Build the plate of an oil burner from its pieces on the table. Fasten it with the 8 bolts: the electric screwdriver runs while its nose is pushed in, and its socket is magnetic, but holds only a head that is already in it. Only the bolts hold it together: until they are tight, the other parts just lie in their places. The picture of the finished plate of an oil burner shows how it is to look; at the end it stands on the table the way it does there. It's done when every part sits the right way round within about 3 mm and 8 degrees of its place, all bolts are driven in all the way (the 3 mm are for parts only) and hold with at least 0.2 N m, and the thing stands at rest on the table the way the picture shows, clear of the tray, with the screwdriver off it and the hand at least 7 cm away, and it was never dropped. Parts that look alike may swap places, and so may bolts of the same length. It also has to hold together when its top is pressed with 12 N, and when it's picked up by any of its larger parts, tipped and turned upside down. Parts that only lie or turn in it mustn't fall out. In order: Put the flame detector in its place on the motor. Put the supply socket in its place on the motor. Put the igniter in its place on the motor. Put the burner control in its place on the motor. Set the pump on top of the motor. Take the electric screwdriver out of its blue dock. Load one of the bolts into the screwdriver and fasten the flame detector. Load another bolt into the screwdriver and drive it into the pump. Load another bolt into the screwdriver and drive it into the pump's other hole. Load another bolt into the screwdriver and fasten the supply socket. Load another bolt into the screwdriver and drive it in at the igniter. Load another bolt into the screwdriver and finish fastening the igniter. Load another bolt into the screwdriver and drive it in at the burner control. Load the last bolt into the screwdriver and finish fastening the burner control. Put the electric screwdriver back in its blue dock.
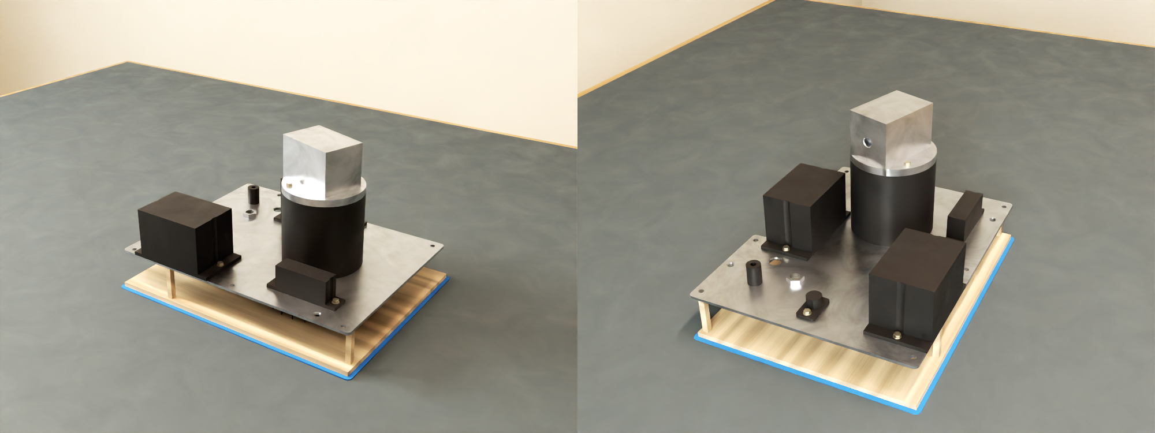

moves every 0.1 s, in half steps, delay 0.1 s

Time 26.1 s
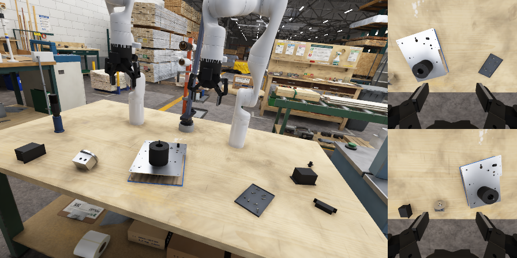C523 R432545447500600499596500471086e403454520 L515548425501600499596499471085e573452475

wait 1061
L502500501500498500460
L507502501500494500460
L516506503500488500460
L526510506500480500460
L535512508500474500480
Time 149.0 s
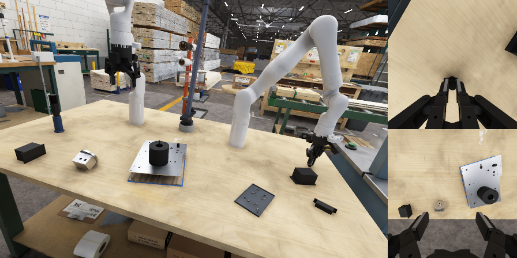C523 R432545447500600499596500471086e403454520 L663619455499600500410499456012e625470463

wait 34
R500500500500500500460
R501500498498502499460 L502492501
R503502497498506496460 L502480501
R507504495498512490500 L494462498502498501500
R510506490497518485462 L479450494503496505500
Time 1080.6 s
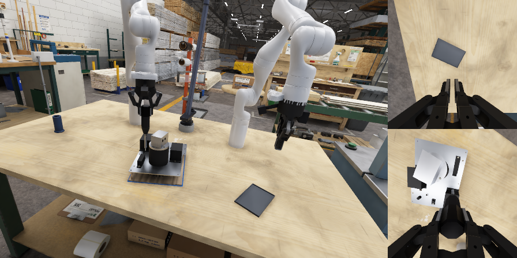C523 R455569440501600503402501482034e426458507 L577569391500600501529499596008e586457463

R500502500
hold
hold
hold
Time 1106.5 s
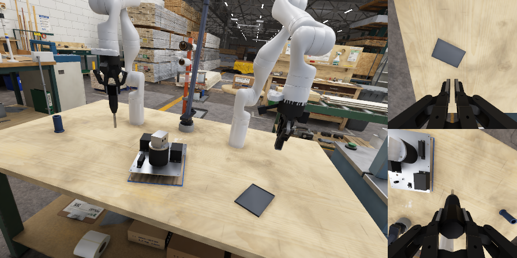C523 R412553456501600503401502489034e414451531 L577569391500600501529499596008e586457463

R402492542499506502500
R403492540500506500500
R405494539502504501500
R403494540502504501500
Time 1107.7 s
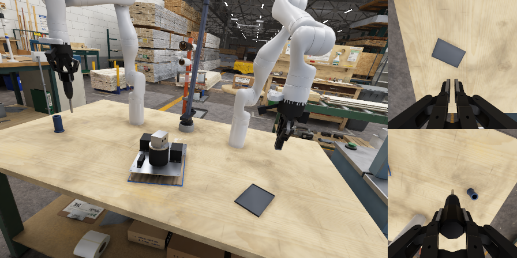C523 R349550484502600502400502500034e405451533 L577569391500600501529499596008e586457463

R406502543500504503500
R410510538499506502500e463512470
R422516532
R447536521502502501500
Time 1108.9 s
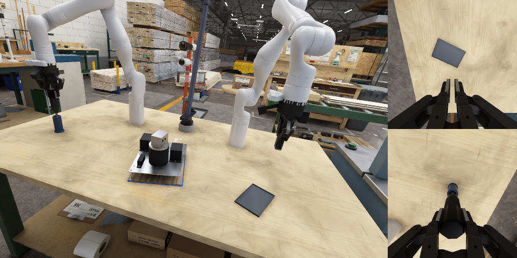C523 R326577493501600502400501504034e388457520 L577569391500600501529499596008e586457463

hold
hold
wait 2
R500496500498500499500
hold
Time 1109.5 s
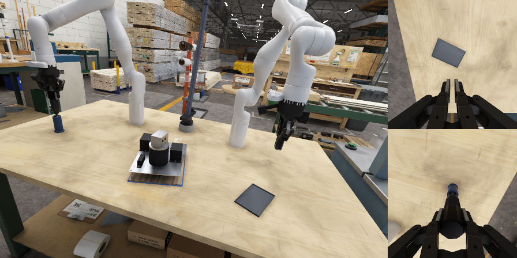C523 R326577493501600502400501504034e388458520 L577569391500600501529499596008e586457463

hold
hold
R500498500
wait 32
R500500500
R500504500
R500508500
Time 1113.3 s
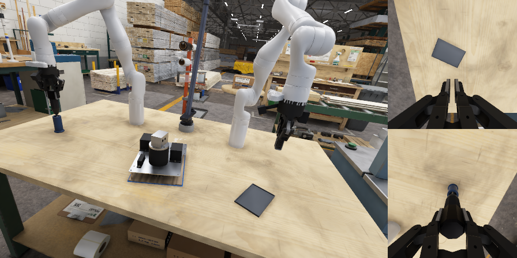C523 R326578493501600501400501504034e388458520 L577569391500600501529499596008e586457463

R500512500
R498514499
R497516500
R499512502
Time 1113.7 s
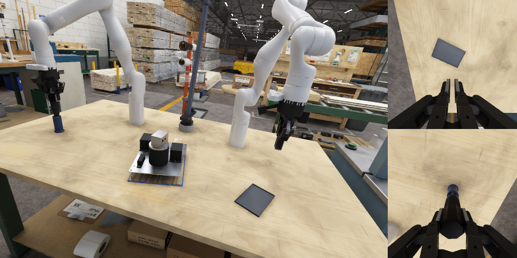C523 R326581493501600502400501504034e386459519 L577569391500600501529499596008e586457463

R500508500
R500504500
hold
hold
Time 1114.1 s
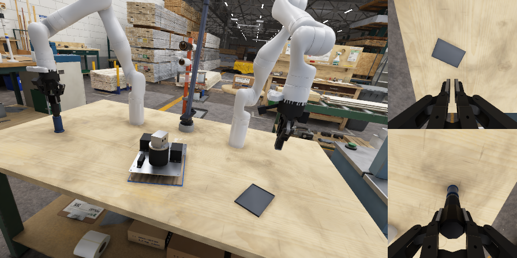C523 R326583493501600501400501504034e386459519 L577569391500600501529499596008e586457463

hold
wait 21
R500502500502500501522
hold
hold
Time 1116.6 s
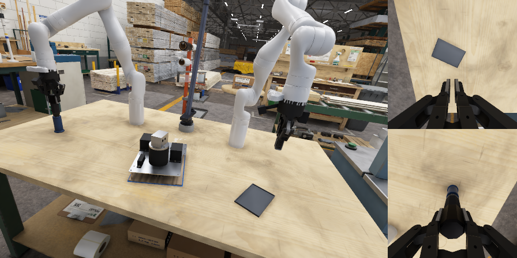C523 R326583493501600501400501504038e386459518 L577569391500600501529499596008e586457463

hold
R501498498
R500490500
R500478500
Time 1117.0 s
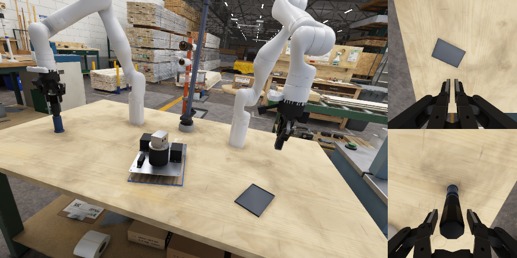C523 R326583493501600502400501504057e386459519 L577569391500600501529499596008e586457463

R498458499
R498440499
R498426499
R500428500
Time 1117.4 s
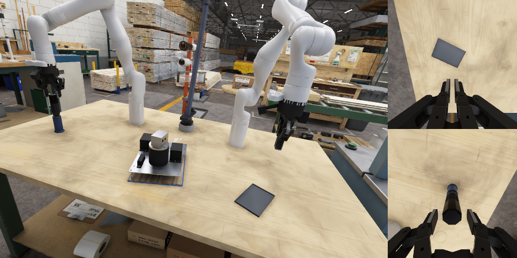C523 R326572493501600502400501504056e390456522 L577569391500600501529499596008e586457463

R501436498
R500452500
R498468499
R500482500
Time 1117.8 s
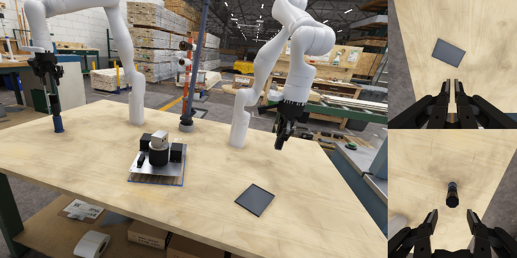C523 R326560493501600501400500504056e393455525 L577569391500600501529499596008e586457463

R500492500
hold
hold
hold
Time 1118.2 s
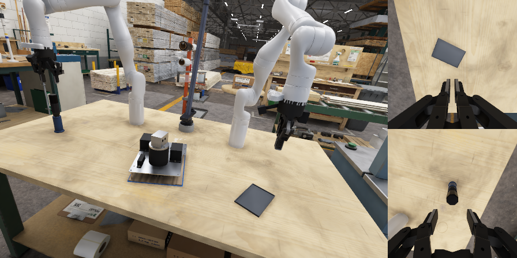C523 R326558493501600502400501504056e393455525 L577569391500600501529499596008e586457463

hold
hold
hold
hold
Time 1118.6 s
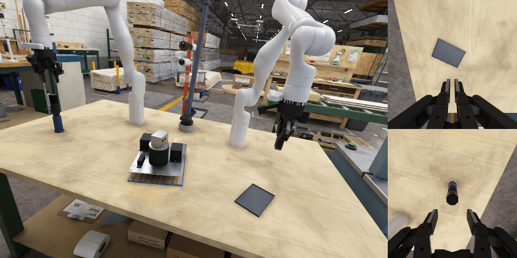C523 R326558493501600502400501504056e393455525 L577569391500600501529499596008e586457463

hold
hold
hold
hold
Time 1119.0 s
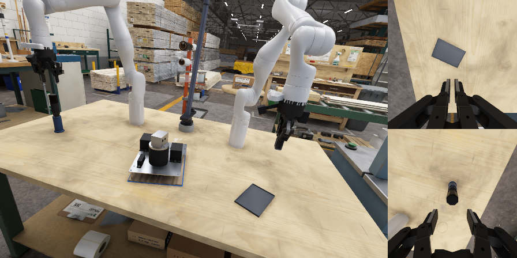C523 R326558493501600502400501504056e393455525 L577569391500600501529499596008e586457463

done
